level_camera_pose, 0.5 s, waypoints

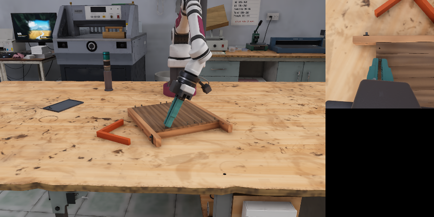R 16 333 822, -42 90 -14, -30 1 95, 6. Camera 384, 0 33 94, 100 1 0
R504583456458590486470501595006

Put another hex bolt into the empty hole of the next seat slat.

R504584456458590486470501595005
